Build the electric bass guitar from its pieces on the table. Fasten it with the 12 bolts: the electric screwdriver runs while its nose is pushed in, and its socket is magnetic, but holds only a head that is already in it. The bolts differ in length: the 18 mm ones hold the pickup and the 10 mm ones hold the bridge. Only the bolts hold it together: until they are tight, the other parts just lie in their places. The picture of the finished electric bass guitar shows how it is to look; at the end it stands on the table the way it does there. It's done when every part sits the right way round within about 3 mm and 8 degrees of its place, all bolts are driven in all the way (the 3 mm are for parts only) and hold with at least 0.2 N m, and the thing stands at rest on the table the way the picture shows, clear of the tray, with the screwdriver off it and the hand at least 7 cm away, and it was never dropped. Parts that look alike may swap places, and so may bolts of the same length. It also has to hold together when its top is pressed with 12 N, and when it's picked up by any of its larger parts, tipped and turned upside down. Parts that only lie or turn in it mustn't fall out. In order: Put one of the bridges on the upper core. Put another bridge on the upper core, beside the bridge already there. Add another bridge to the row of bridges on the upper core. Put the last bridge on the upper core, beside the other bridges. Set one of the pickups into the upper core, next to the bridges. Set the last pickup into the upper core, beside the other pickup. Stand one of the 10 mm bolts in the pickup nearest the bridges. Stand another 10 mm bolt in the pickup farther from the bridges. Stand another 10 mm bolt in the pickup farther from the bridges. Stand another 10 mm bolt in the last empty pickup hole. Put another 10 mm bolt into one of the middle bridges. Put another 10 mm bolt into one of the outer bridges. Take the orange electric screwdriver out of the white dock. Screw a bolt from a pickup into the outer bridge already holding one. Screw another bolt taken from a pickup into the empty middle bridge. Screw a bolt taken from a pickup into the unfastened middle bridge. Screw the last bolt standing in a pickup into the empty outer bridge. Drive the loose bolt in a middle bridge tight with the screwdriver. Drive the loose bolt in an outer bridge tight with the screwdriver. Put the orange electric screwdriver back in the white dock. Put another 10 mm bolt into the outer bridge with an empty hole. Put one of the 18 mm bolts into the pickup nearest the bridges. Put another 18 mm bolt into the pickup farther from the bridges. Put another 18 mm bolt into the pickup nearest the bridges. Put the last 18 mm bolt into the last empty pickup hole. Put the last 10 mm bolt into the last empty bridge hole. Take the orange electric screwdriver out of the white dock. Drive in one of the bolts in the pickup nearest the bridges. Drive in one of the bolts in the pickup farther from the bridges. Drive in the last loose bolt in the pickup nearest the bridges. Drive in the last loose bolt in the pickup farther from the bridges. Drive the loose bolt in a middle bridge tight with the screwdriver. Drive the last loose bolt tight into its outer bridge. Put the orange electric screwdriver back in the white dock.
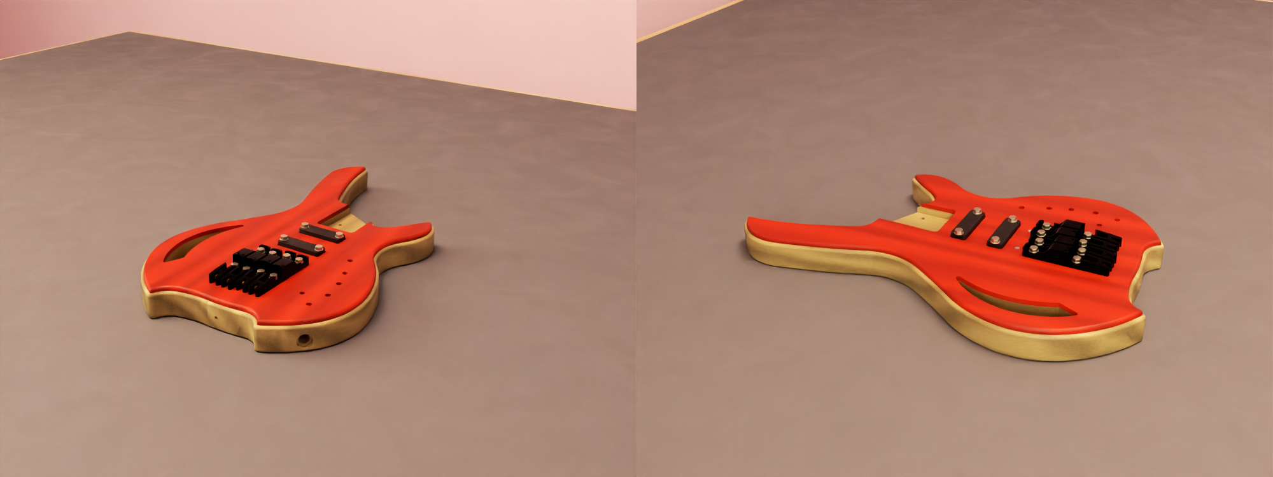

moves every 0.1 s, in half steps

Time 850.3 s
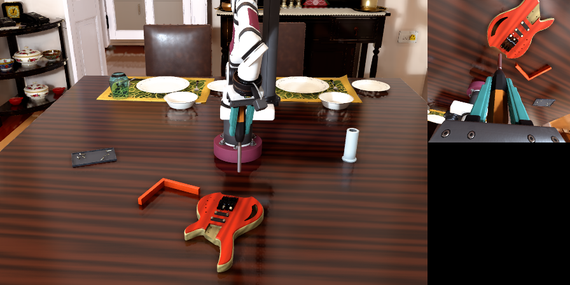C525 R510621518493594532403500477027

R436538459496522501500
R449544467496518501500
R465544479498512502500
R478542487498506502500
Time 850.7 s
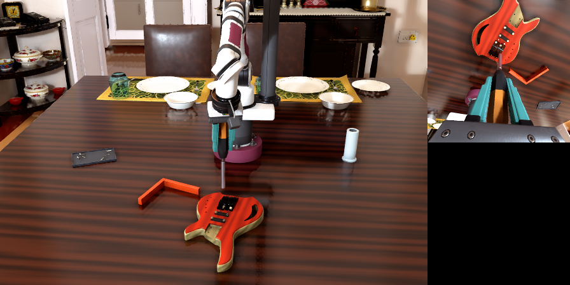C525 R500629512496595532401500488027

R489536493
R495524497
R500512498500502500500
hold
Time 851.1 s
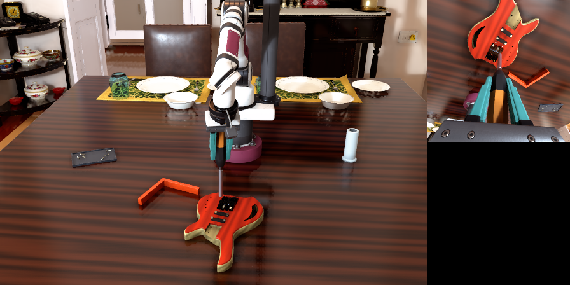C525 R499634511496595532401500489027

R500500500
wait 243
R499502496
R497508492
R494510483
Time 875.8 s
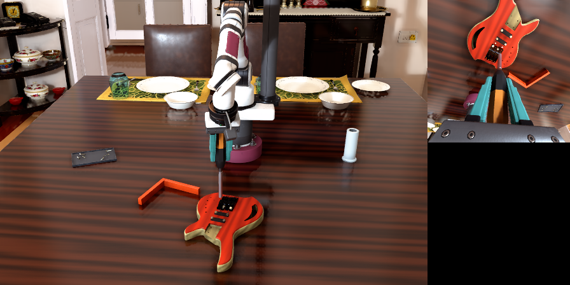C525 R499635511496595532401500490027

R488512475
R488514471
R488514475
R492514483
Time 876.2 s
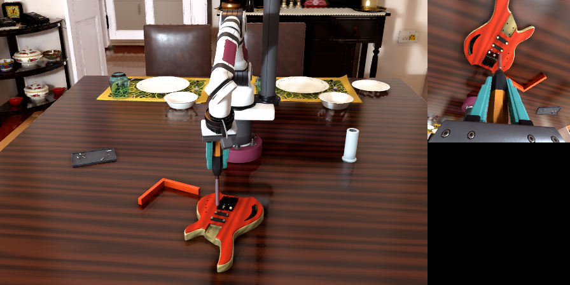C525 R497638506496595532401500490027

R495514491
R497512496
R498508498
R500506500
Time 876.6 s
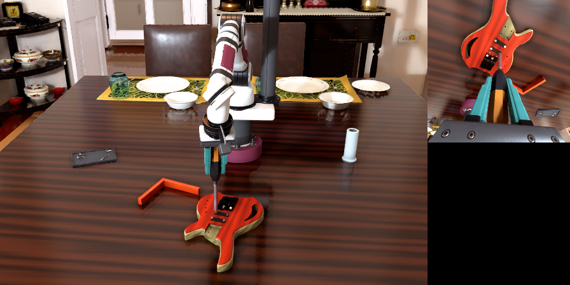C525 R496641504496595532401499489027

R500506500
R500508500
R500508500
R500508500
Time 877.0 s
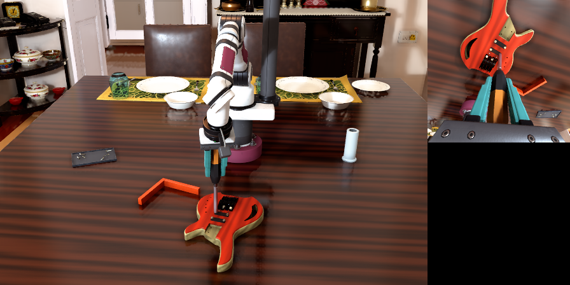C525 R496643504496595532401500490027

R500508502
R500510502
hold
hold
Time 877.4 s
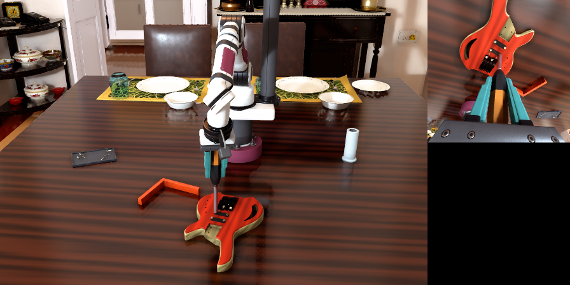C525 R496643504496595531401499490027

hold
R500502500
R500498498
R500496500
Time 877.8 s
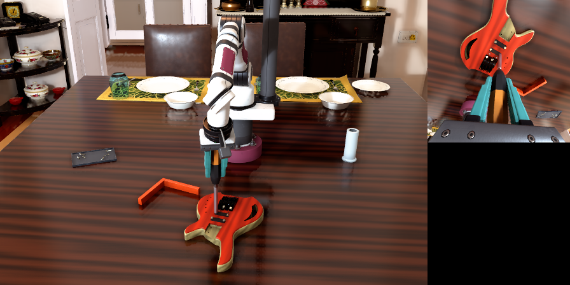C525 R496643504496595532401500490027

R500500500
hold
hold
hold
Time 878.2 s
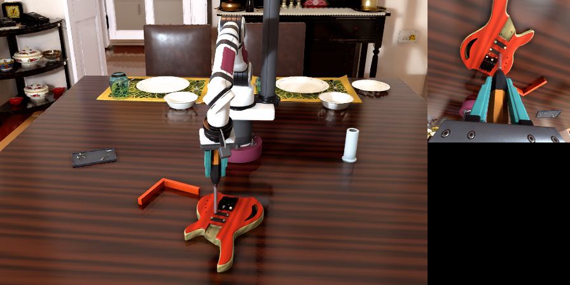C525 R496643504496595532401500490027

hold
hold
hold
hold
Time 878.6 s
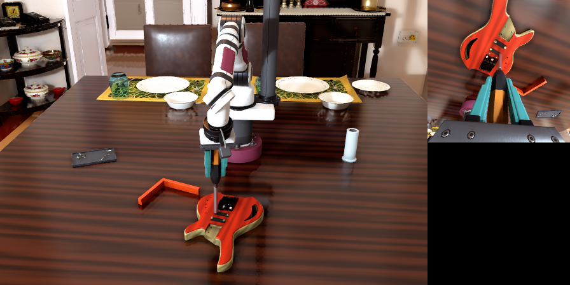C525 R496643504496595532401500490027

hold
hold
hold
hold
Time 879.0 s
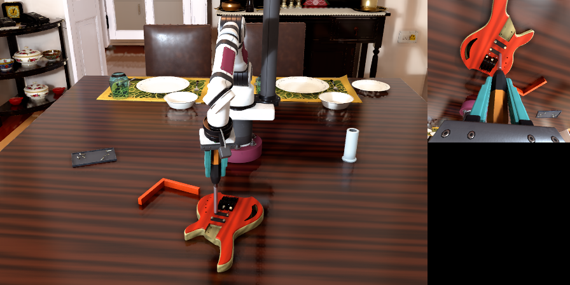C525 R496643504496595532401500490027

hold
hold
hold
hold
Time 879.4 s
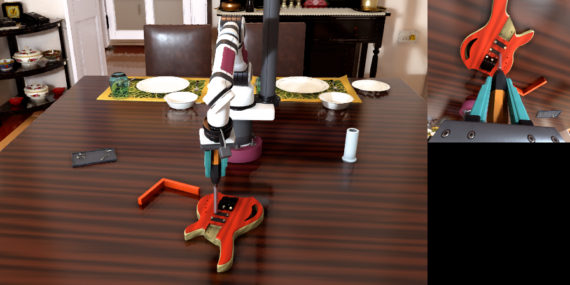C525 R496643504496595532401500490027

hold
hold
hold
hold
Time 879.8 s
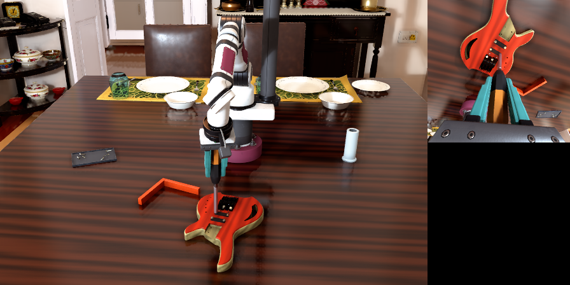C525 R496643504496595532401500490027

hold
hold
hold
hold
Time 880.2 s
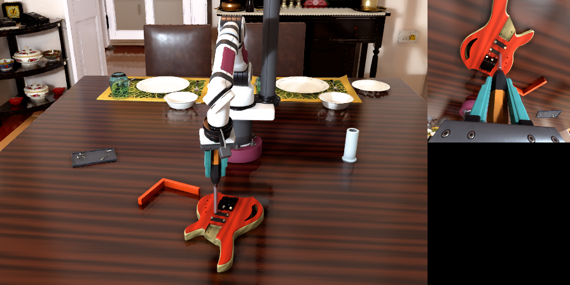C525 R496643504496595532401500490027

hold
hold
hold
hold
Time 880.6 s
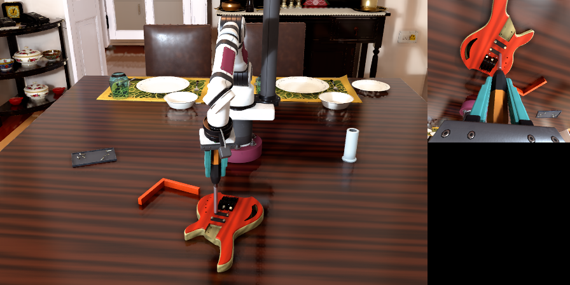C525 R496643504496595532401500490027

hold
hold
hold
hold
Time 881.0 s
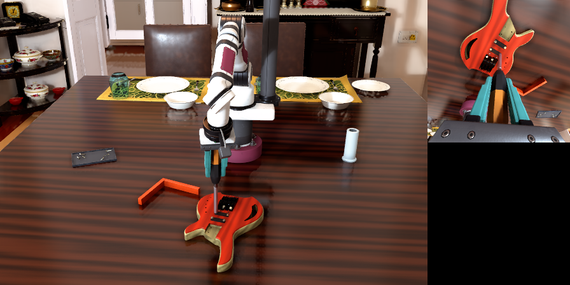C525 R496643504496595532401500490027

hold
hold
hold
hold
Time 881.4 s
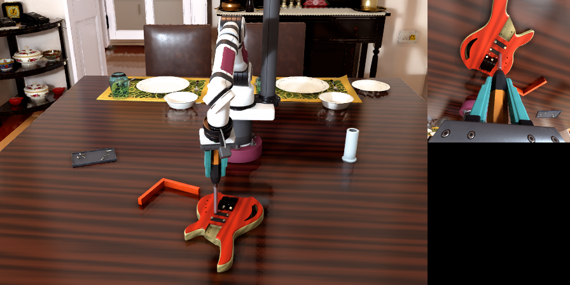C525 R496643504496595532401500490027

hold
hold
hold
hold
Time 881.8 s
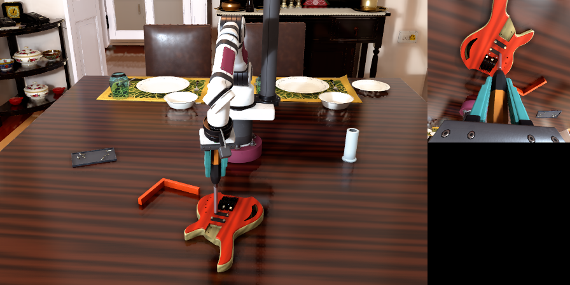C525 R496643504496595532401500490027

hold
hold
hold
hold
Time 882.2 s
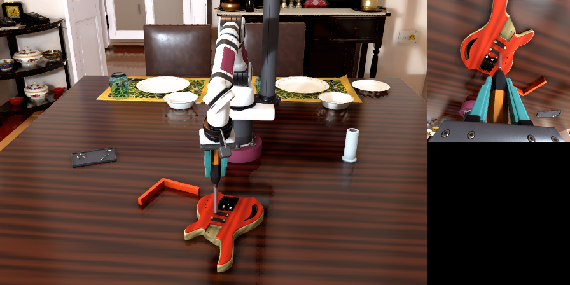C525 R496643504496595532401500490027

R500500500
R500494500
R500484500
R503472504
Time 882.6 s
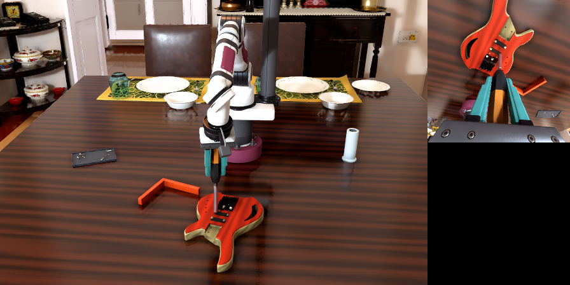C525 R496641504496595532401500489027

R509462509
R525470521
R539484533
R544494538
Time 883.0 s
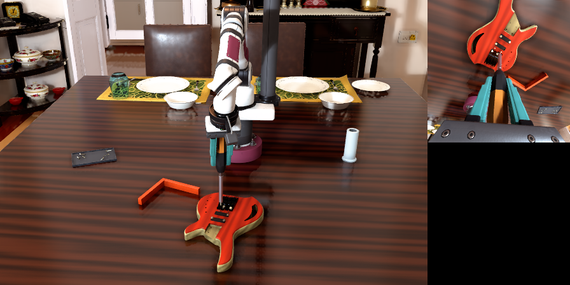C525 R501636508496595531401499489027

R539498535
R534500529
R530504526
R519510518
